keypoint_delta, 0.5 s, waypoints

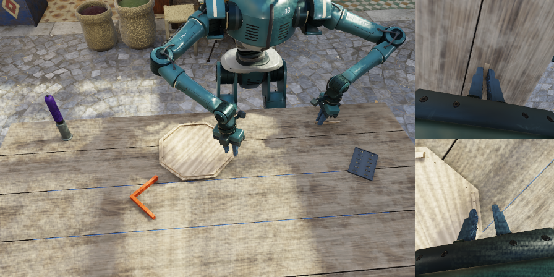R 96 978 810, 16 99 -1, 86 -15 -49, 28. L 497 1005 1004, -10 99 2, -13 -4 99, 9. Base. Camera 1064, 0 75 67, 100 0 0

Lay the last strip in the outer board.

R543444528595482489599437526 L446471432428481482445488509 B500500500
